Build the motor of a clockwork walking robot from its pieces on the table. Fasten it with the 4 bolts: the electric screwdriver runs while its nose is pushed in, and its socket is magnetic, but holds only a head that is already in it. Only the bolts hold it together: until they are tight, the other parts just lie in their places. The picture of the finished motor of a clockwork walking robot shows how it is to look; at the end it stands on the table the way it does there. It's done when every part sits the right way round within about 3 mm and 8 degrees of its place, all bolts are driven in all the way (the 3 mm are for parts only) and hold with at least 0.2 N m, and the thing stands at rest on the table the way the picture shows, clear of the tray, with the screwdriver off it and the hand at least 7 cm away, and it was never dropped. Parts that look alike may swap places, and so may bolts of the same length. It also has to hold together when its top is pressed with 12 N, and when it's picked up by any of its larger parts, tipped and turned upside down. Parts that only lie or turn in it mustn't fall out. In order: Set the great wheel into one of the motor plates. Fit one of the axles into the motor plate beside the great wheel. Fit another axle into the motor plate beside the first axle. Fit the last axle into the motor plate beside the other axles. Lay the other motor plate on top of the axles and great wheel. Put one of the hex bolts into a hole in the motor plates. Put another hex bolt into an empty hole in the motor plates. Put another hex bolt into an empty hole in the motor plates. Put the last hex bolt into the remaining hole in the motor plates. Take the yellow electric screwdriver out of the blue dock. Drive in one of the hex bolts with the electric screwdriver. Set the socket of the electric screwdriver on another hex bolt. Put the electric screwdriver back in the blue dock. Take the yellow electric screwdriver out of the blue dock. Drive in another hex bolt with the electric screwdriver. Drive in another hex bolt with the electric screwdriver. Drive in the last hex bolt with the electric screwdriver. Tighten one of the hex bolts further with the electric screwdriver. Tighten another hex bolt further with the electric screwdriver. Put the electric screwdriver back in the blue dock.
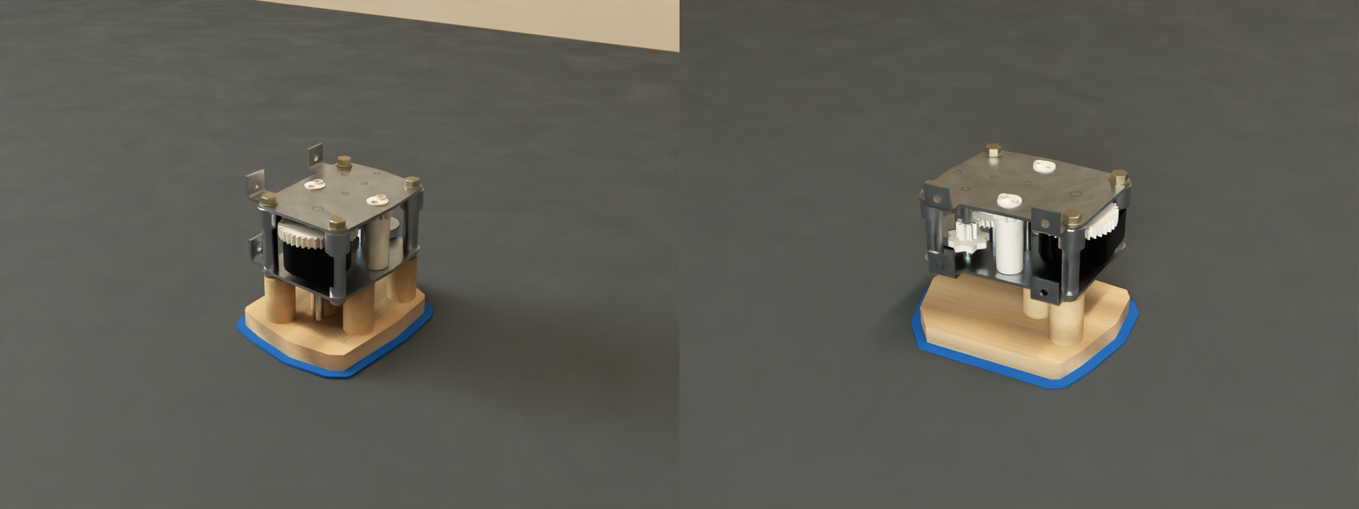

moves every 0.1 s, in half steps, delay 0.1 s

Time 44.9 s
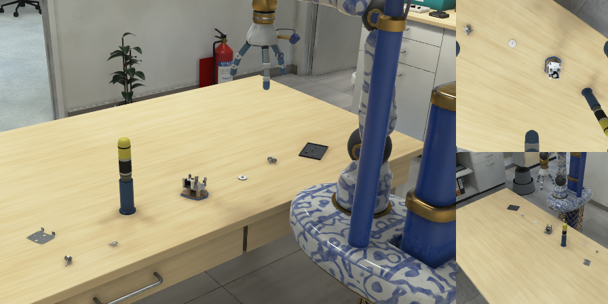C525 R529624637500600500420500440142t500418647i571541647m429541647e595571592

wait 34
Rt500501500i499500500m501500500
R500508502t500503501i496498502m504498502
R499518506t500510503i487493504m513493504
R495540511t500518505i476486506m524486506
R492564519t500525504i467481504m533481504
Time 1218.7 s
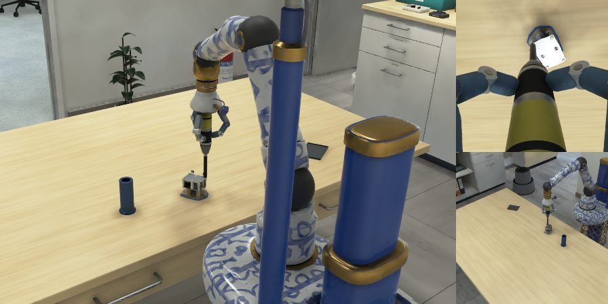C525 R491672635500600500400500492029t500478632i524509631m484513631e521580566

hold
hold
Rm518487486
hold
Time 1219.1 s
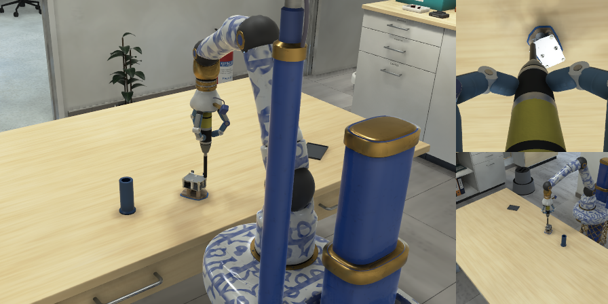C525 R491671635500600500400500492029t500478632i524509631m484512631e521580566

hold
hold
Ri478491486
hold
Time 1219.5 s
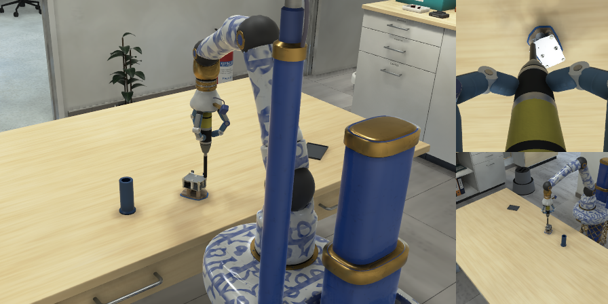C525 R491671635500600500400500492029t500478632i524509631m484512631e521580566

hold
hold
hold
hold
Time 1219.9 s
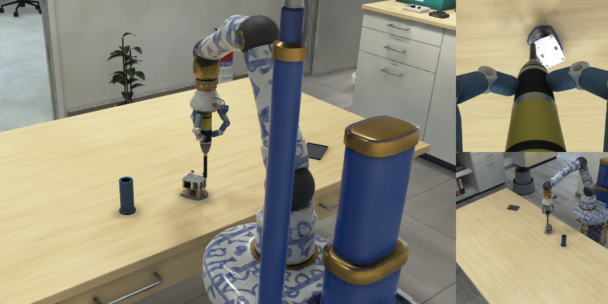C525 R491671635500600500400500492029t500478632i524509631m484512631e521580566

hold
Ri479491486
Rm518488486
hold
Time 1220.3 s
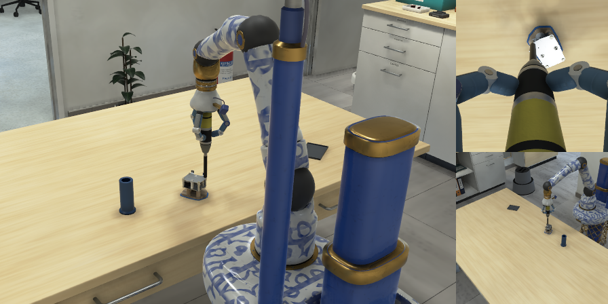C525 R491671635500600500400500492029t500478632i524509631m484512631e521580566

hold
hold
Ri479490486
hold
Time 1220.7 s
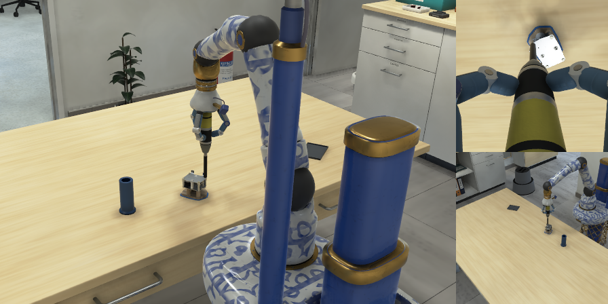C525 R491671635500600500400500492029t500478632i524509631m484512631e521580566

hold
hold
hold
hold
